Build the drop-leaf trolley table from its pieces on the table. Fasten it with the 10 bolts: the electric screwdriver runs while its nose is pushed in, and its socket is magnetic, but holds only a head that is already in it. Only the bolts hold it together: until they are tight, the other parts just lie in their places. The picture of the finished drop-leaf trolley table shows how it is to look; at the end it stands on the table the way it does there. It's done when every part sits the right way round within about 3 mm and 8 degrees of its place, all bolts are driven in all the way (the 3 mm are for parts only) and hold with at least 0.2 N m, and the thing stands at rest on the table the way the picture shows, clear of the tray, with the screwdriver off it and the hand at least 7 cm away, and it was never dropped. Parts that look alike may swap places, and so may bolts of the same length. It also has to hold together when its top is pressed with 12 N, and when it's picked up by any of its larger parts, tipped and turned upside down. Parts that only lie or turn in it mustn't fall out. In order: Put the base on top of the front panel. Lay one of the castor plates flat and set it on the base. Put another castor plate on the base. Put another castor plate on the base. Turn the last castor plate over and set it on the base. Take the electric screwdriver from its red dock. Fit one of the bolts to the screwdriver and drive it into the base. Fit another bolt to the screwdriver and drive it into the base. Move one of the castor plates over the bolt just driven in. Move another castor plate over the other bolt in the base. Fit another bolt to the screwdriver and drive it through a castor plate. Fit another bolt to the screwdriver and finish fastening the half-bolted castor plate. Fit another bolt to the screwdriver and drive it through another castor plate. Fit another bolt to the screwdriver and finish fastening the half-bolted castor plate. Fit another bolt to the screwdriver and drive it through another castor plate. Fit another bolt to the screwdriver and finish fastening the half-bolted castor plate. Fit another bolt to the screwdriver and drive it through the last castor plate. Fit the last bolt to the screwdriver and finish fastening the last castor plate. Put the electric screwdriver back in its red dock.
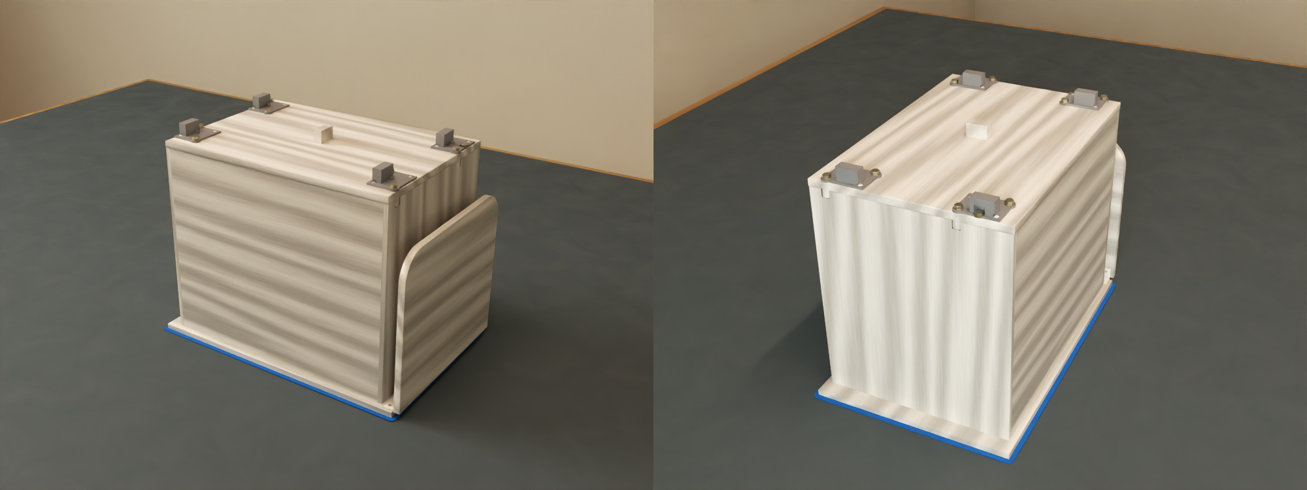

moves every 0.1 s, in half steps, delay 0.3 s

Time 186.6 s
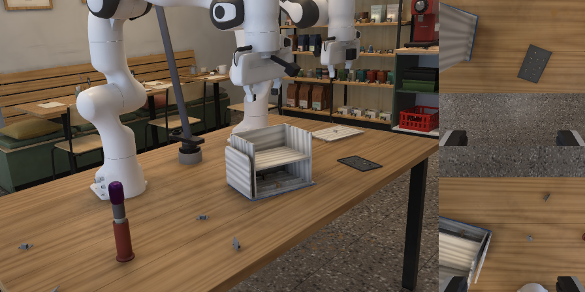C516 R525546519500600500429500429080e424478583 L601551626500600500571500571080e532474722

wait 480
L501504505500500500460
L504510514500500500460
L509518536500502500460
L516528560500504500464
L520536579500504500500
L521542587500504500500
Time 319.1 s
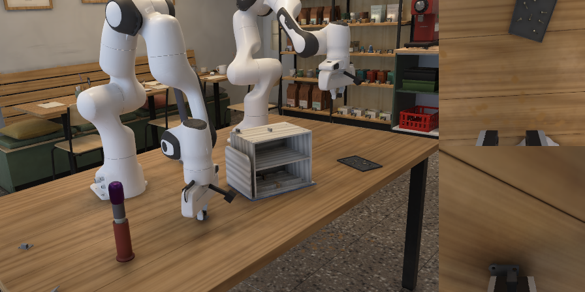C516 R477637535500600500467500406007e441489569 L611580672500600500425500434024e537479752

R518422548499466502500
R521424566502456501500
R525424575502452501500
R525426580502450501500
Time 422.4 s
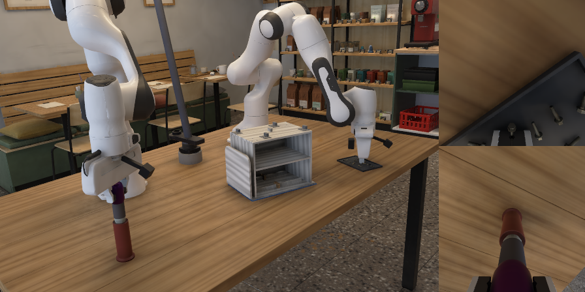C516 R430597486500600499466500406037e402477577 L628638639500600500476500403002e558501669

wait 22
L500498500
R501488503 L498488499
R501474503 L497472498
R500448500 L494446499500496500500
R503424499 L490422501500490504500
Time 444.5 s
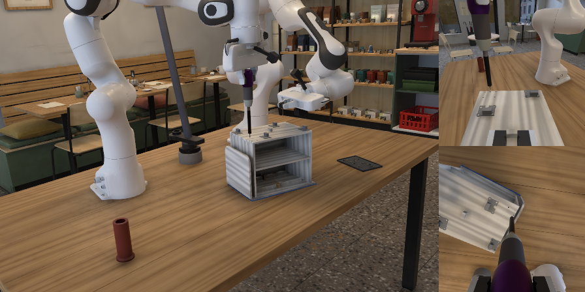C516 R517544572500600500440501420037e400474595 L545570601411516458458500591010e542480695

hold
hold
hold
hold
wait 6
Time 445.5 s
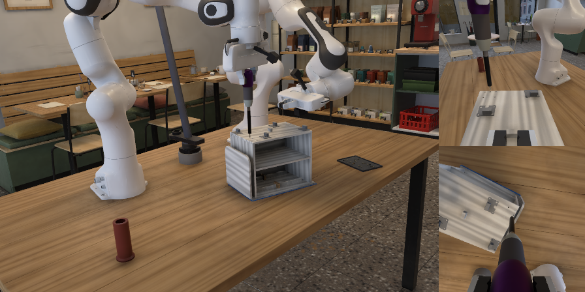C516 R517544572500600500440501420037e400474595 L545570601411516458458500591010e542480695

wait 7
R499506497
R500512496
R500510496
R501504498
R501504498
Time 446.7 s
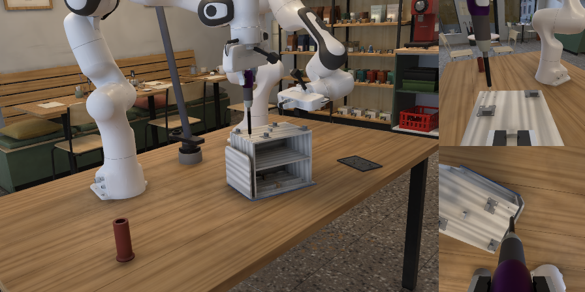C516 R517545572500600500440501420037e400474595 L545570601411516458458500591010e542480695

R499506497
R498506499
R498508499
hold
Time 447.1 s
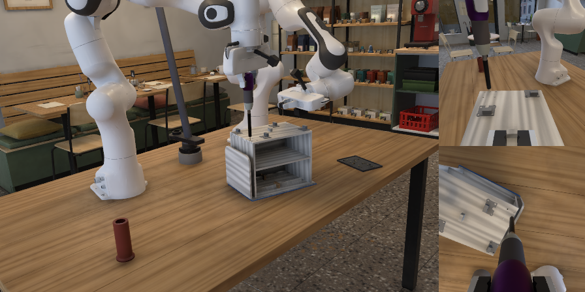C516 R517546571500600501440501420037e401474595 L545570601411516458458500591010e542480695

hold
hold
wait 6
R498502499
R498498499
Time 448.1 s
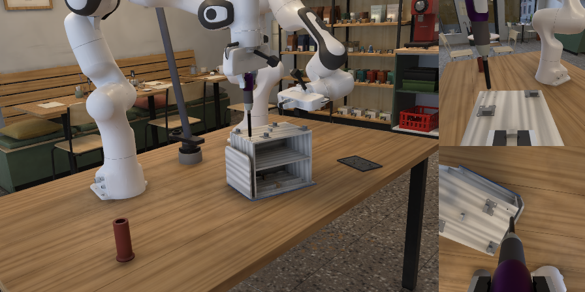C516 R517547571501600501440501420037e400474595 L545570601411516458458500591010e542480695

R496498500497500501500
hold
R497502501
R500504500
R499506502
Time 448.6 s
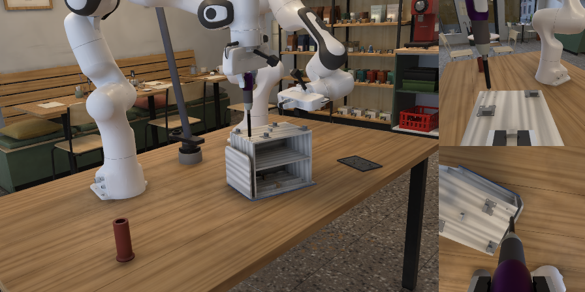C516 R517546571500600500440500420037e400474595 L545570601411516458458500591010e542480695

hold
hold
hold
hold
hold
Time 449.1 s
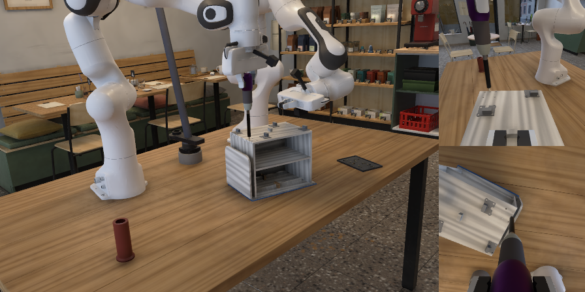C516 R516547571501600499440500420037e400474595 L545570601411516458458500591010e542480695

hold
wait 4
R500500500
R501498503
hold
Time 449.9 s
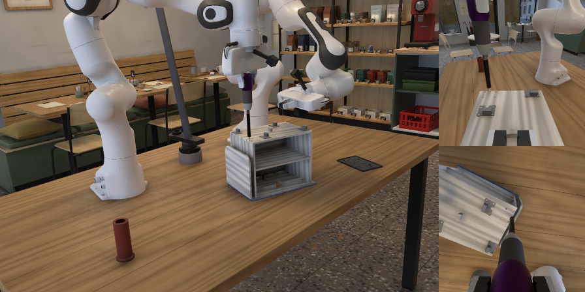C516 R516546571501600500440500420037e400474595 L545570601411516458458500591010e542480695

R501502503
R500504500
R500506500
R500508500
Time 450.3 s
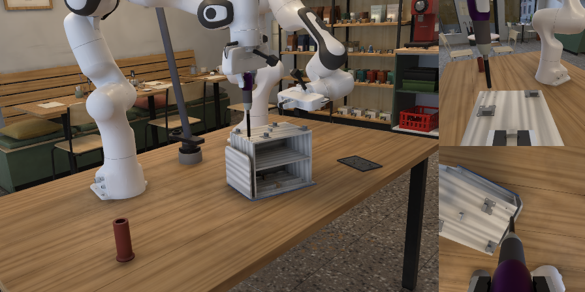C516 R516546572500600499440500420037e400474595 L545570601411516458458500591010e542480695

hold
hold
hold
hold
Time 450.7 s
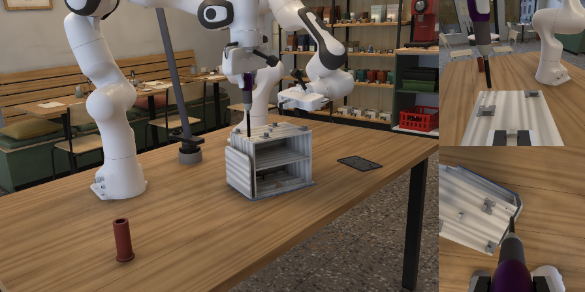C516 R516547572500600499440500420037e400474595 L545570601411516458458500591010e542480695

hold
hold
hold
hold
hold
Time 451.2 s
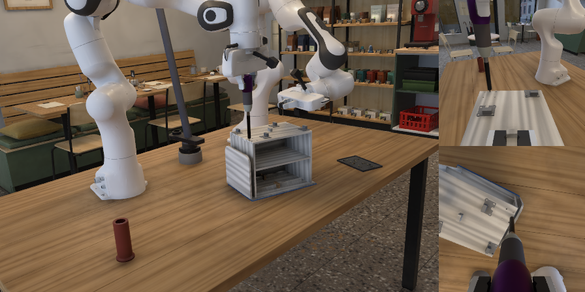C516 R516548572501600500440500420037e400474595 L545570601411516458458500591010e542480695

hold
R500502500
R502502501
R503502502
R502498504
R499500506
R494500503
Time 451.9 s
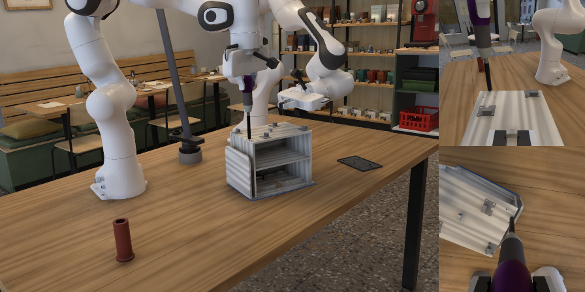C516 R517548572500600500440500420037e400474595 L545570601411516458458500591010e542480695

R491500499
R494500494
R498500492
R504502493
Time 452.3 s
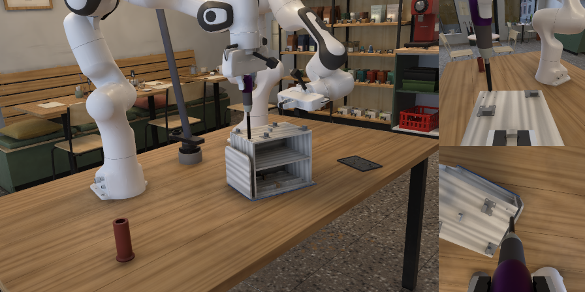C516 R516548572501600499440500420037e400474596 L545570601411516458458500591010e542480695

R506502497
R508504502
R508504507
R503504506
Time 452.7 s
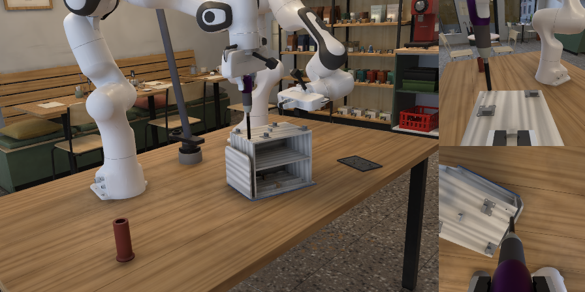C516 R516548571501600501440501420037e400474595 L545570601411516458458500591010e542480695

R497504505
R494502503
R494502499
hold
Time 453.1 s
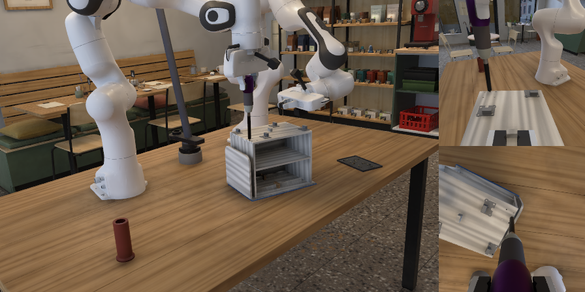C516 R517548572499600499440499420037e401474595 L545570601411516458458500591010e542480695

R499504497
R503506499
R502508501
R500510500
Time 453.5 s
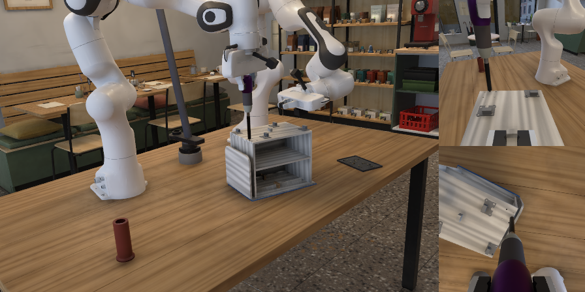C516 R516548572501600500440500420037e400474596 L545570601411516458458500591010e542480695

R497510501
hold
hold
hold
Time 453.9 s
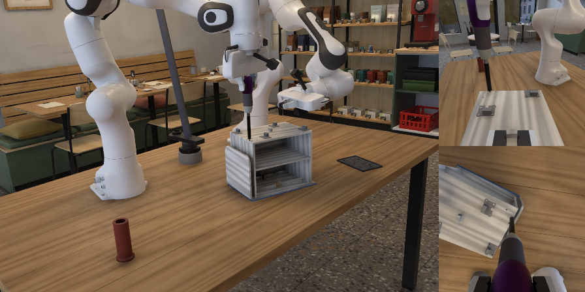C516 R517549572501600500440500420037e400474595 L545570601411516458458500591010e542480695

hold
R500508500
hold
hold
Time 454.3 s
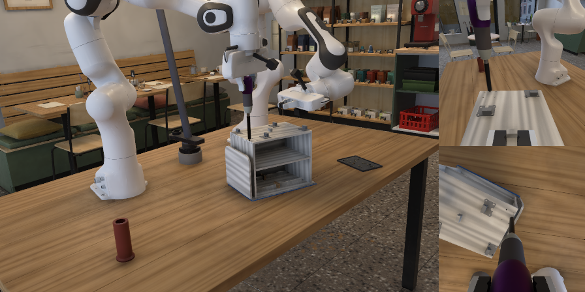C516 R516549572501600500440500420037e400474595 L545570601411516458458500591010e542480695

hold
hold
hold
hold
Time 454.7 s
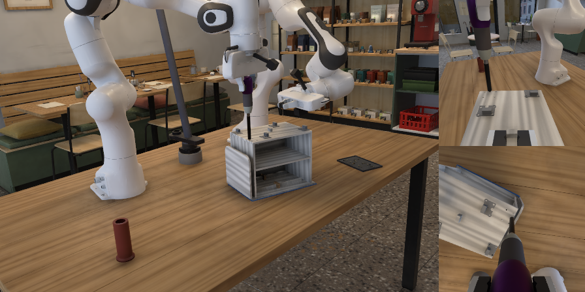C516 R516549572501600500440500420037e400474595 L545570601411516458458500591010e542480695

R500508500
hold
R500508500
hold
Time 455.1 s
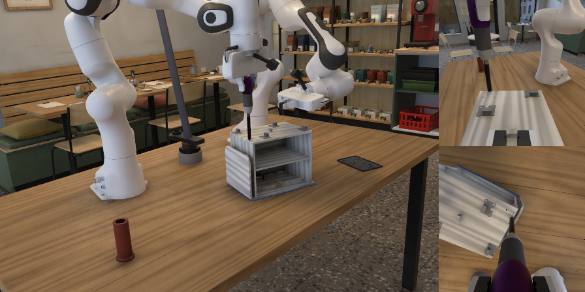C516 R516549572501600500440500420037e400474595 L545570601411516458458500591010e542480695

hold
hold
hold
hold
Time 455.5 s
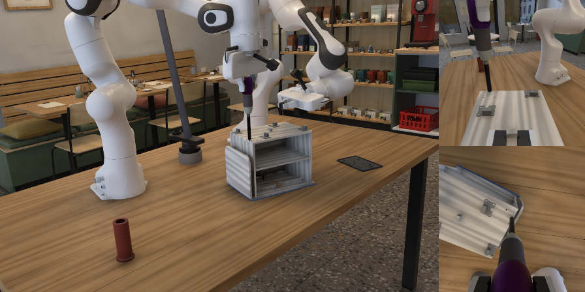C516 R517549572501600500440500420037e400474595 L545570601411516458458500591010e542480695

hold
hold
hold
hold
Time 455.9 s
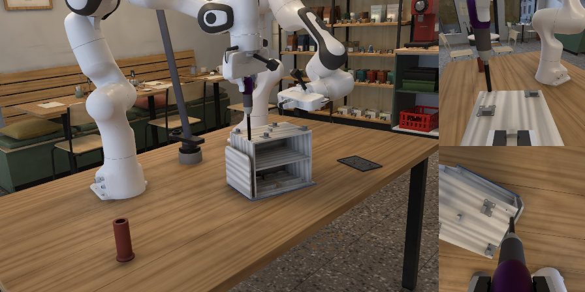C516 R517549572501600500440500420037e401474595 L545570601411516458458500591010e542480695

hold
R497506501
hold
R498506499
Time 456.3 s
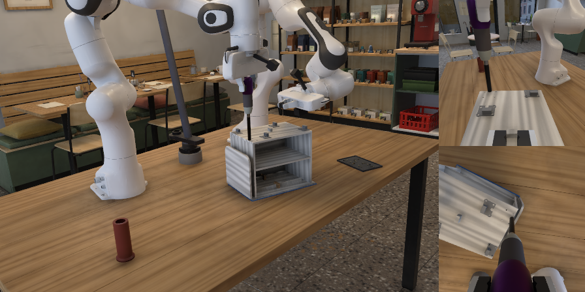C516 R517550572501600500440500420037e401474595 L545570601411516458458500591010e542480695

hold
hold
hold
hold
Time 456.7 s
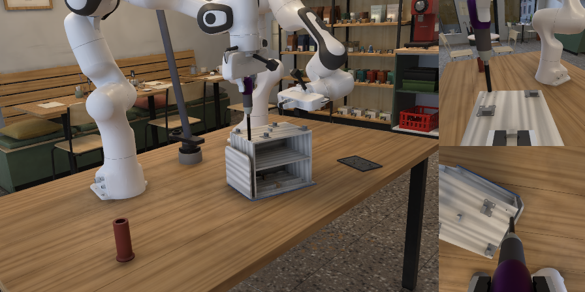C516 R516550572501600500440501420037e400474595 L545570601411516458458500591010e542480695

hold
hold
hold
hold
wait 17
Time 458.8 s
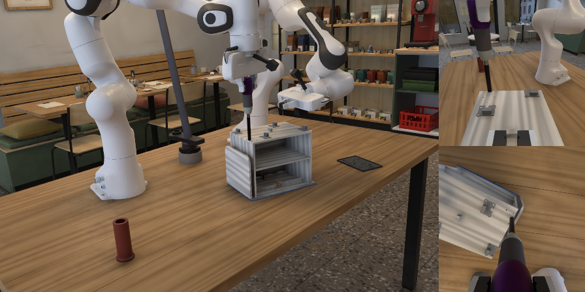C516 R516550571501600500440501420037e400474595 L545570601411516458458500591010e542480695

hold
hold
hold
hold
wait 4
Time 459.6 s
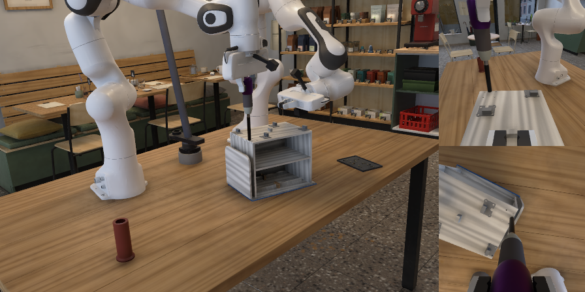C516 R516550571501600500440501420037e400474595 L545570601411516458458500591010e542480695

hold
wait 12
L502500501
L511498504
L528496512
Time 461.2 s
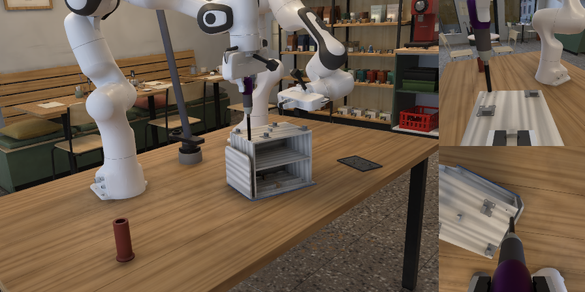C516 R516550571501600500440501420037e400474595 L545570601411516458458500591010e542480695

L554492523502500497500
R499506502 L574494532502502489500
L590510532506502471500
R499508502 L596534531511504451503
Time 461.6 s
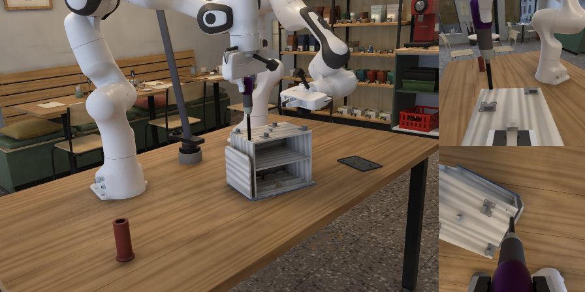C516 R516550571501600500440501420037e400474595 L549570602411517458458500591010e543480695

R498508499 L590556528515508432503
R498510499 L585570522517512420503
L582572518518518415496
R498510499 L585572518518522415500
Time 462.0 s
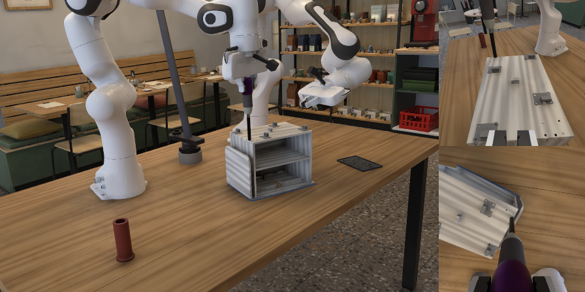C516 R516550572501600500440500420037e400474595 L569574609417541462460506592013e545480698

L584574519512532421500e482506475
L581576520508544428500
R500510500 L584578519503558439500
L587576519500568449500
